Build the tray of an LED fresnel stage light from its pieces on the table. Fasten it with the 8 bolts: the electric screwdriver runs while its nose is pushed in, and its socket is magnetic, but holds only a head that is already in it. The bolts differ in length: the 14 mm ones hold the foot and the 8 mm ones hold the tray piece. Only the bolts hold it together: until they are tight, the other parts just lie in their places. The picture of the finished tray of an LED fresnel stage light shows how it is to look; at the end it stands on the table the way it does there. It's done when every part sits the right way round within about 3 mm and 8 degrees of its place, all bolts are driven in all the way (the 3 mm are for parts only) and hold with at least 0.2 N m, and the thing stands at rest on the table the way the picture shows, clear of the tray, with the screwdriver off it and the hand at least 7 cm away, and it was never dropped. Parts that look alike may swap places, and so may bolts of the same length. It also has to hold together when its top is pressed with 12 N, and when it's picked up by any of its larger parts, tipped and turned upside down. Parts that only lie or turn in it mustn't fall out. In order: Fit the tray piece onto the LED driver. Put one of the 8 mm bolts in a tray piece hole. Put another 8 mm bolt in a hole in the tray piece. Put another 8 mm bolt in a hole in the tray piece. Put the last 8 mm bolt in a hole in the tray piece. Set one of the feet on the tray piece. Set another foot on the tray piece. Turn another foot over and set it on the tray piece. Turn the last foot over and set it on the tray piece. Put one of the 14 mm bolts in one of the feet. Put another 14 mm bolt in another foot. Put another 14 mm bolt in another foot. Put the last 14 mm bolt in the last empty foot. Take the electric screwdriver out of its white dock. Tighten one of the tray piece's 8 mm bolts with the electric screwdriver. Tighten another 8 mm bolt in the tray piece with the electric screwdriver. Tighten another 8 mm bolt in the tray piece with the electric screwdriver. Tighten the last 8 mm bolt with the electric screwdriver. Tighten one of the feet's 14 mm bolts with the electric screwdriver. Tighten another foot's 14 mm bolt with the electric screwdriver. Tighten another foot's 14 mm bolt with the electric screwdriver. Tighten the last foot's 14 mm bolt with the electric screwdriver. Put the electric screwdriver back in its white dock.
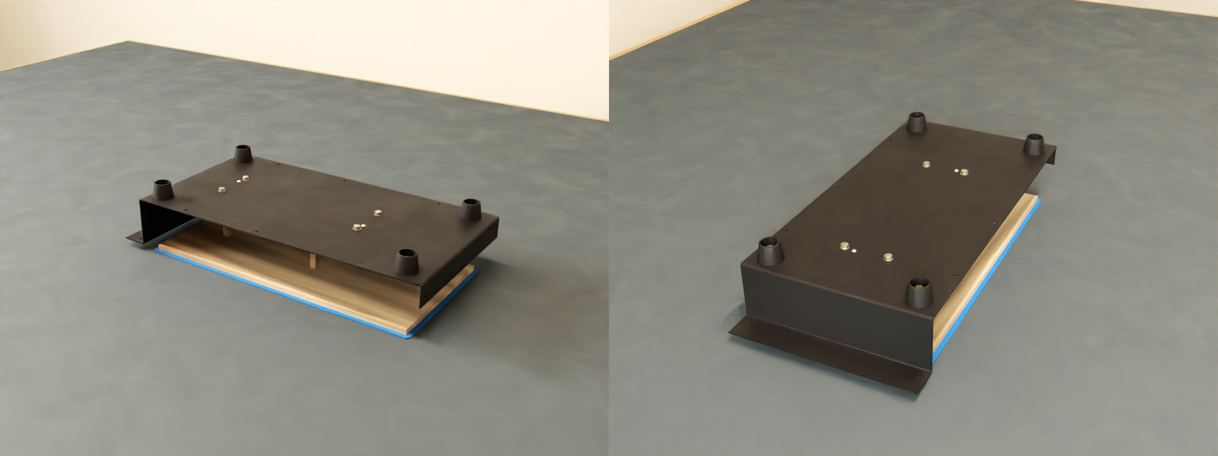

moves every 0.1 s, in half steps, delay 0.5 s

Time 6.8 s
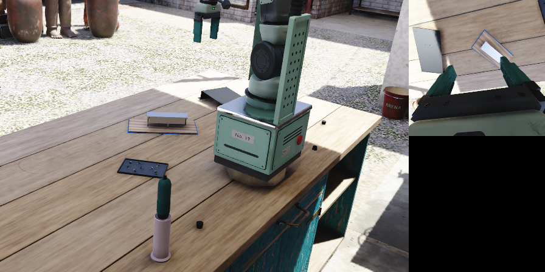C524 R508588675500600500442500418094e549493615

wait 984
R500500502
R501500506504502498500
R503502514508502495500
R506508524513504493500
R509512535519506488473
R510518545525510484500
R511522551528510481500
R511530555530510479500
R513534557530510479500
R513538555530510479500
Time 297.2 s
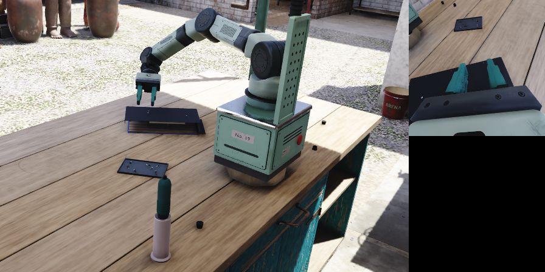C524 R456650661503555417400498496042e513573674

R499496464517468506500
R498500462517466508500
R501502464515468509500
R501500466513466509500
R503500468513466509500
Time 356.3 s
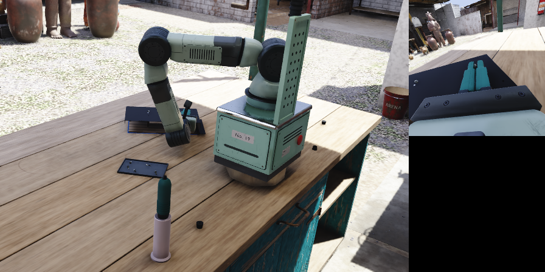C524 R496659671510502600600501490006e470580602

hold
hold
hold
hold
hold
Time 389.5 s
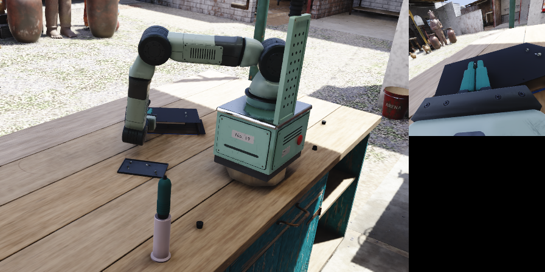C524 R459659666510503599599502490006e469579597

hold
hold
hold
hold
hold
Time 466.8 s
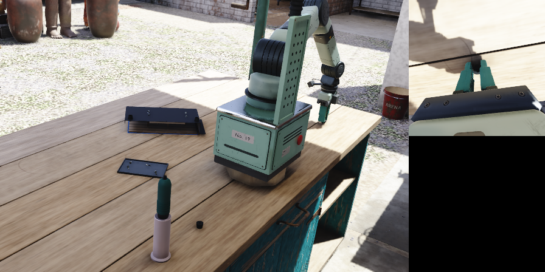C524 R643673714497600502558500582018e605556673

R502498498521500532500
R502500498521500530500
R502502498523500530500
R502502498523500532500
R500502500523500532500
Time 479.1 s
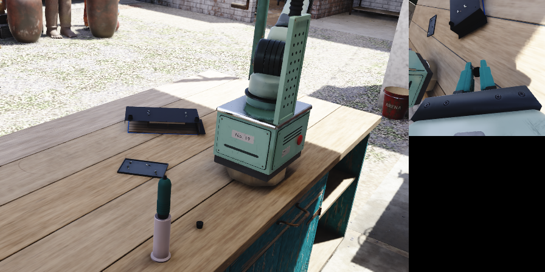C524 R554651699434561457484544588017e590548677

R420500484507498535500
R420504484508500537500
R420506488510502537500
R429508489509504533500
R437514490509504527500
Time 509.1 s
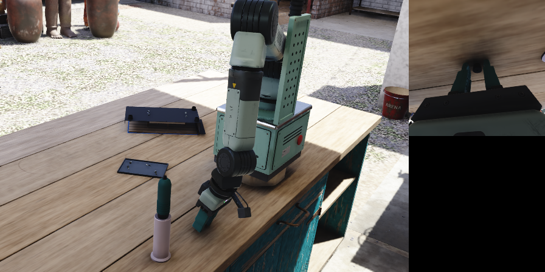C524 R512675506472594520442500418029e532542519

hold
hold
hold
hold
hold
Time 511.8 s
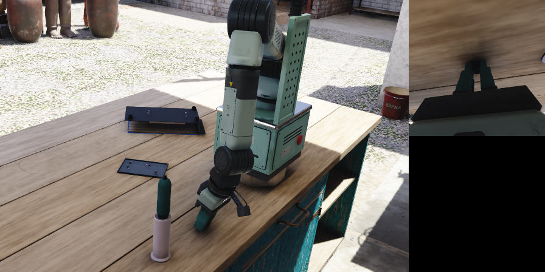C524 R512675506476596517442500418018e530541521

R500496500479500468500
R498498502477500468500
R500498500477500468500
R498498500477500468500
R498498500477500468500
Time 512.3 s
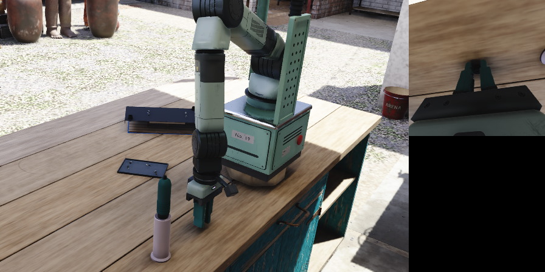C524 R512673506500600500442500418018e508538536

R498500502477500468500e434608629
R500500502477502466500
R500500500477502468500
R500502500477500468500
R500502500477500468500
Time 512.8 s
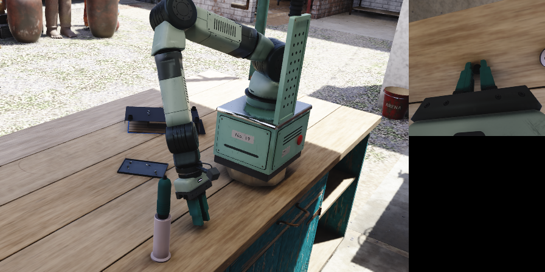C524 R512672506531592478442500418018e481552564

R498504502479500470500
R498506502481500474500
R500506502484500477500
R502506500489500485500e516558523
R500506500495500492514
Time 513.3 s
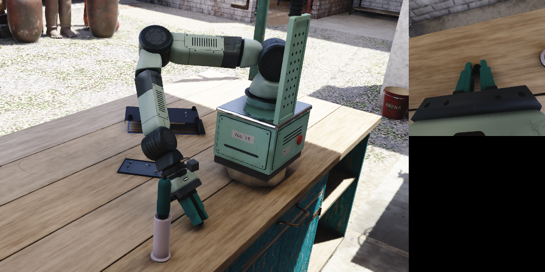C524 R512672506556572460442500419018e469582595

R500502500500500498508
hold
R500502500500500500500
hold
R500500500502500504500
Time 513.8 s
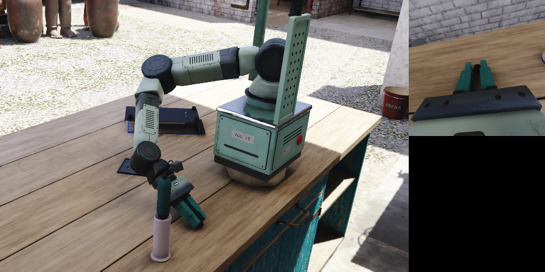C524 R511673506570550450442500419018e473606608

R500498500507500509500
R502498498512500517500
R504498498518500524500
R502500500521500528500
R502500500521500530500e491394431
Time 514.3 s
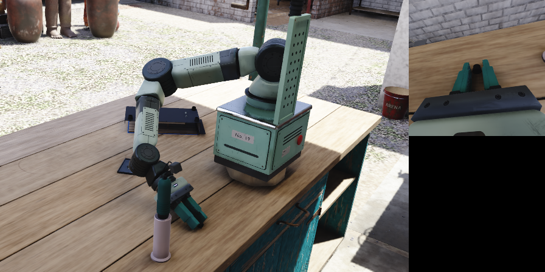C524 R511674506571549449442500419026e473607608

R502500498523500532500
R502500498523500532500
R502502498523500530500
R502502500523500530500
R500502500521500532500
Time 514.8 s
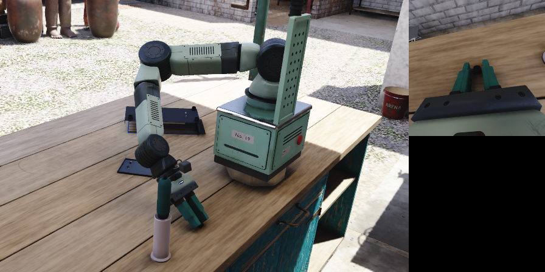C524 R512674506562564456442500419026e470589599

R502502498523498532500e581414376
R502502498523500532500
R502502500523500532500
R502502498523500532500
R502504498523500532500
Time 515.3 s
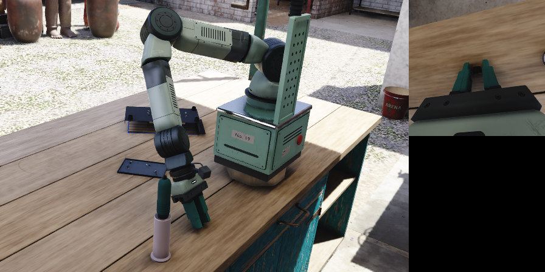C524 R512674506538589473442500419026e476559571

R502504498521500530500
R500504500521500528500e594498435
R500504500516500523500
R500504500511500515500
R500502500507500509500
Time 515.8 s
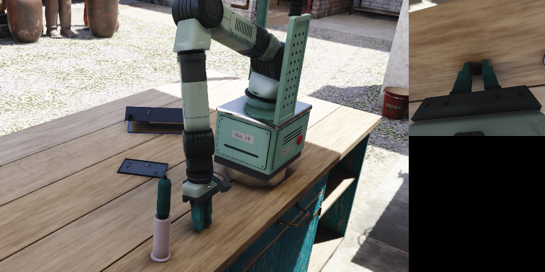C524 R513675505510599493442500419026e502541540

hold
R500500500500498500500
hold
hold
hold
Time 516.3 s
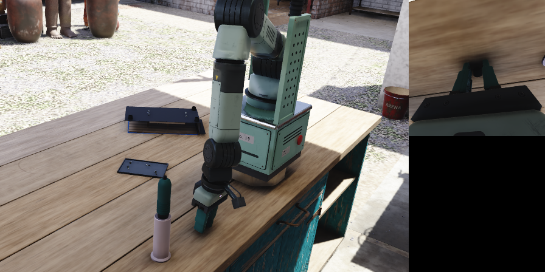C524 R513676505487599509442500419026e524540524

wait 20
R500500500500500500474
hold
hold
hold
hold
hold
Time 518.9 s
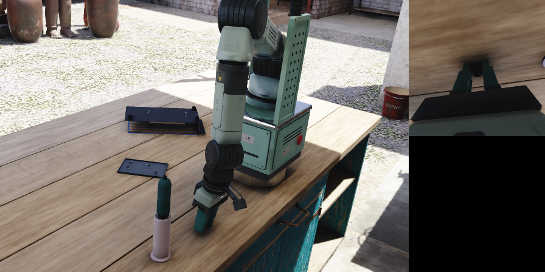C524 R513676505486598510442500418026e525540523

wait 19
R500496500
R500492500
R498484502500502500500
R496476504
R487464509502506500500
R472456519504510500500
R457452530506514497500e451468553
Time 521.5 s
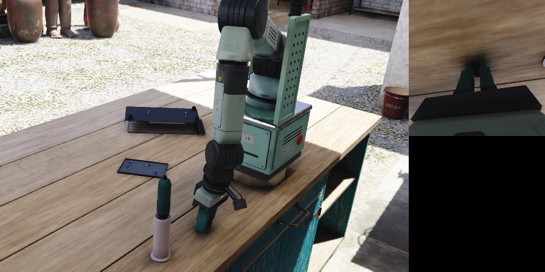C524 R513676505486598510442500418017e525540523

R444450542510520495500
R437450550510526495500
R433448557509528493500
R432448565511530491500
R436450568511530489500
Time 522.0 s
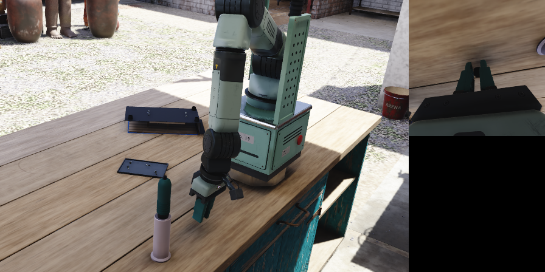C524 R510668507486598512439501421017e523534529

R442454570509530487500
R447456573507532485500
R453460575504534484500
R459464574502534482500e465492578
R461466574498532482500
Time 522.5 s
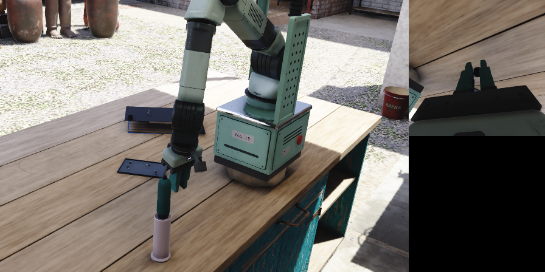C524 R493654521496597522422511438017e508526547

R464472570496532480500
R468476565494532480500
R472478561492530481500
R475480555488530483500
R475482553486530483500
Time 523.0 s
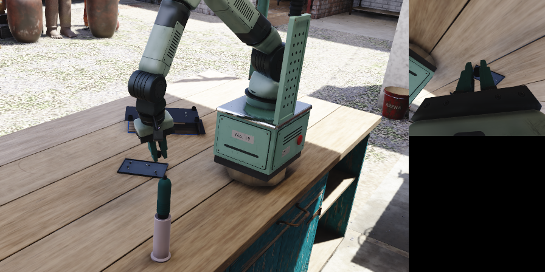C524 R479642541517595525410526464017e499522566

R475484551483528486500
R475486549481528488500
R475490549479530488500
R475494549477530490500
R475494549475528492500
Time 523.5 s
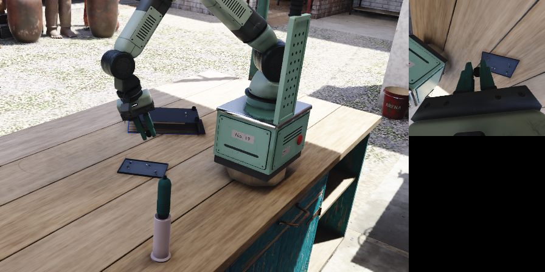C524 R471636556538592512409539487017e492522585

R471492549476526496500e500518580
R469492549476526498500
R469492549474528500500
R468494547474526502500
R467500551475526506500
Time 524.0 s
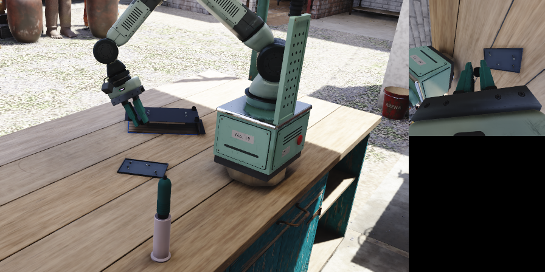C524 R463632571549585481414550505017e489526604

R465504558475528508500
R465504558475526510500
R464504564475526512500
R466506566477526514500
R466508568477526516500
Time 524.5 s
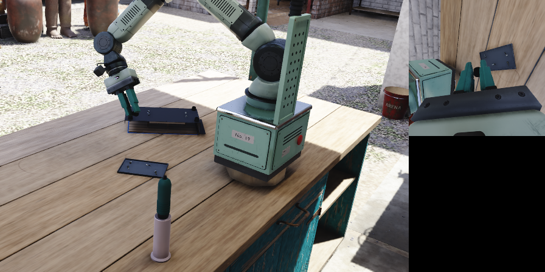C524 R455630585541576450417554514017e490531625

R468508569480526520500
R473510575482526520500
R475510577482526522500e541544568
R476514581484526524500
R480516582486524523500
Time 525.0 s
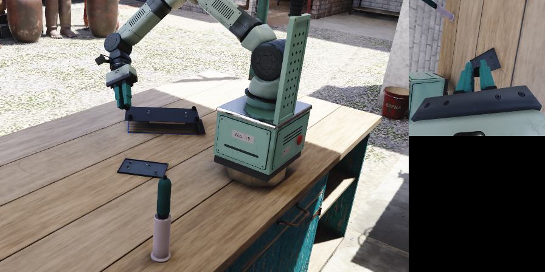C524 R445631601518565426416549522017e495539644

R484518584486524523500
R488520590488526525500
R492522589491526527500
R497524595493526527500
R499524593495526527500
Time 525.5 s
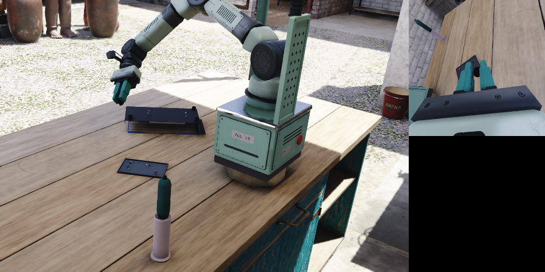C524 R437634622487551415414537536017e505550662

R505526594497526526500e558566539
R509528598497526528500
R513530597498526526500
R517532591500524524500
R518534581500522522500
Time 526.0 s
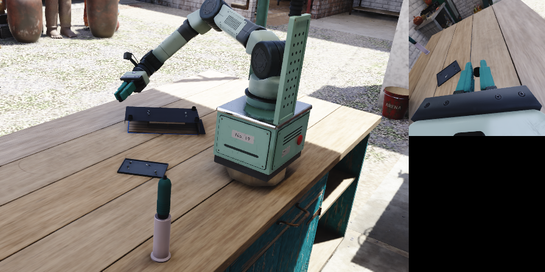C524 R434639646457535417417521552017e518565676

R514534563500516518500
R512532541501512512500
R508530523501508506500
R503526510
R500520502
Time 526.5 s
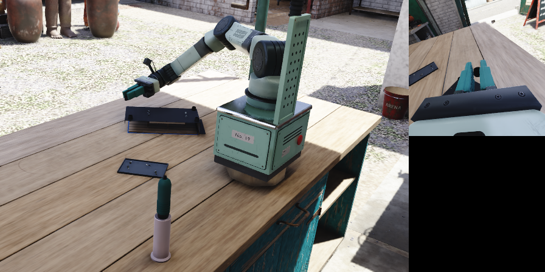C524 R437647672432520430429503570017e532583684

R498512500
R498508500
hold
R500500498
hold
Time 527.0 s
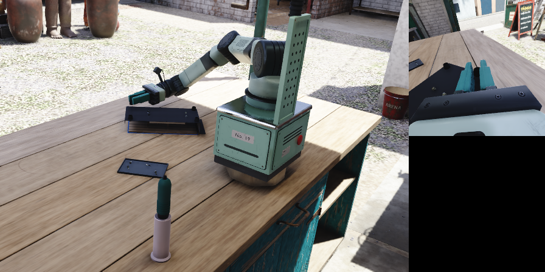C524 R440656682423512437436497577017e536596684

hold
hold
hold
hold
hold
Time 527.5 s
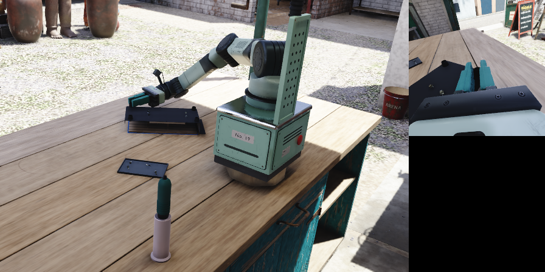C524 R439658683423513437436497577017e535597684

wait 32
R500504500
R500506502
R500506500
R500506500500500502515
R498504500500500502510
R498500502500500500500
R500500500
hold
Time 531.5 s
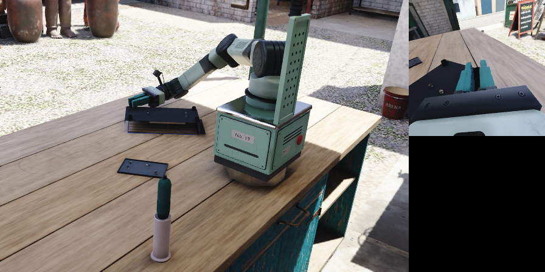C524 R439658683424513437436497577017e535598683

hold
hold
hold
hold
hold
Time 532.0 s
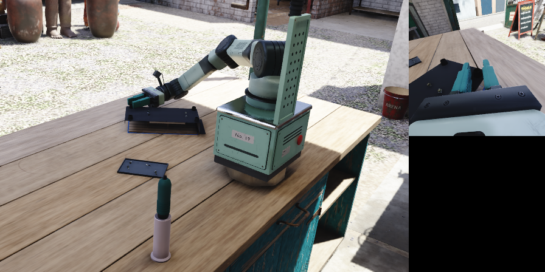C524 R439659683423512437436496577027e535599683

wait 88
R500496500
R500492500
R500486500
R500480500
R497474494500502498500
R495470486498502496500
R489468473495504492500
R482472458493508487500
R476480440492512481515
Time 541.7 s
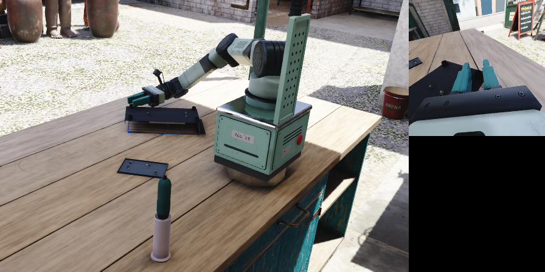C524 R439657682423512437436496577027e535597684

R472486422490514475500
R473490410489514469500
R481496409491514467500e498454496
R489502411491512467500
R493506410493512467500
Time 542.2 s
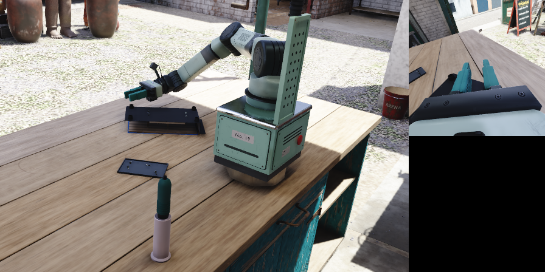C524 R436649675421516440440504580027e538587686

R496508414495510466500
R502508417497510464500
R508510421499510464500
R514512416501508464500
R519512422503506464500
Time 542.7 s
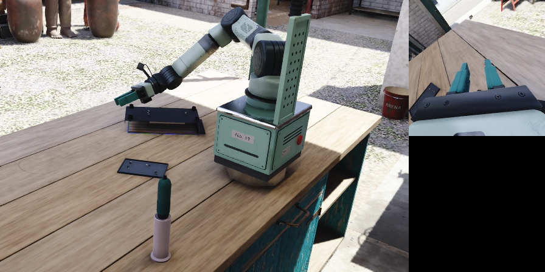C524 R431648651422534448456528585040e537574685

R523512423507506463500
R527512429509506465500
R532514431509506465500
R534516436511504465500
R536518438513504465500
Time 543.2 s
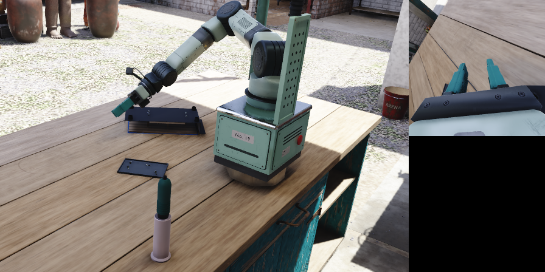C524 R433651628433558454475541588042e532568683

R540520440517504466500
R543520446517502468500
R543522448519500468500
R544524452521500470500
R546524453523502470500e432490440
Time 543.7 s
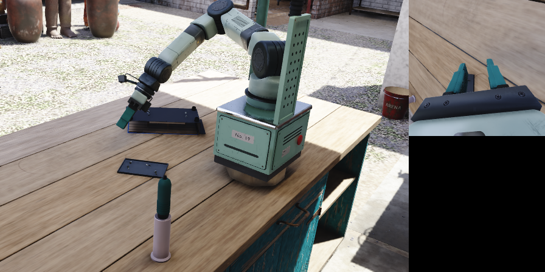C524 R440654611451579462492539592042e523566679

R546524457523500472500
R541526464522500476500
R535530470520500480500
R526530479517498484500
R517530484511498489500
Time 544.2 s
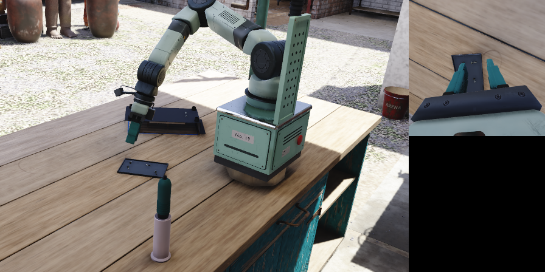C524 R454661595479596480504521598042e504559665

R507524491505500493500
R504518496
R500512500
hold
hold
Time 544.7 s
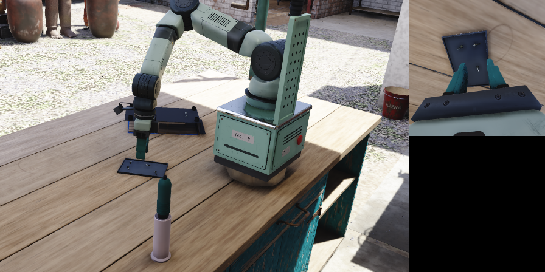C524 R463668587498600498506502600042e489560649

hold
hold
hold
hold
hold
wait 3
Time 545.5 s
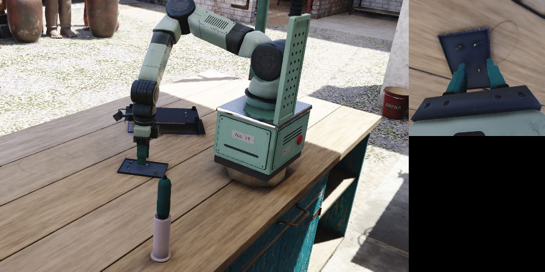C524 R463672587500600500506500600042e486563647

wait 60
R500500500500500500471
R500504500
R502506500
R502508500
R502508500
R500510502e500514504
R500512502
R500512502
R500510500
R500506500
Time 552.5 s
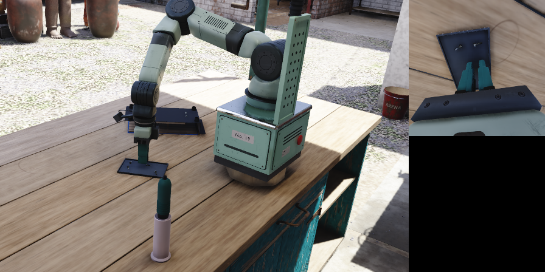C524 R464673587500600500506500600013e486564647

hold
R500500500500500500487
hold
hold
hold
